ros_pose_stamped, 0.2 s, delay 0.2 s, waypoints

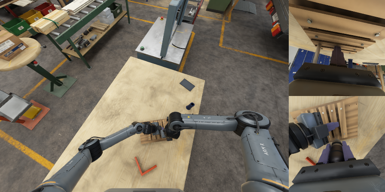R 279 -157 155, 0 -1 -100, 12 -99 1, 35. L 332 -153 47, 8 -64 -76, 99 13 0, 0. Base. Head 0 64. Camera 222 0 929, 44 0 -90, 0 -100 0
right_pose: {position: {x: 0.2786, y: -0.1573, z: 0.1548}, orientation: {x: 0.998, y: 0.062, z: 0.000, w: 0.005}}
right_gripper: {position: 0.0355}
left_pose: {position: {x: 0.3320, y: -0.1528, z: 0.0471}, orientation: {x: 0.621, y: 0.703, z: -0.228, w: 0.261}}
left_gripper: {position: 0.0000}
base: {forward: 0.0000, left: 0.0000, turn_left: 0.000}
head: {pan: 0.002, tilt: 1.118}

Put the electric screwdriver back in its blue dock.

right_pose: {position: {x: 0.2787, y: -0.1594, z: 0.1712}, orientation: {x: 0.998, y: 0.061, z: 0.002, w: 0.006}}
right_gripper: {position: 0.0000}
left_pose: {position: {x: 0.3300, y: -0.1500, z: 0.0403}, orientation: {x: 0.622, y: 0.706, z: -0.224, w: 0.256}}
base: {forward: -0.0002, left: 0.0007, turn_left: 0.001}
head: {pan: 0.004, tilt: 1.118}
